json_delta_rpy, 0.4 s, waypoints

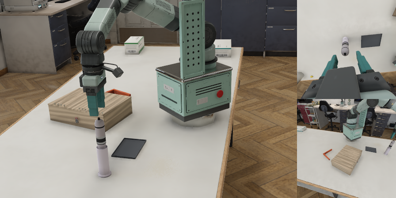R -186 528 250, 1 0 -100, 74 -67 1, 60. Camera -1368 1002 772, 81 -46 -37, -51 -86 -5

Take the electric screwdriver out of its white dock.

{"arm": {"position": {"x": -5.5, "y": 1.9, "z": -14.3}, "rotation": {"roll": 0.0, "pitch": 0.0, "yaw": 1.0}}}
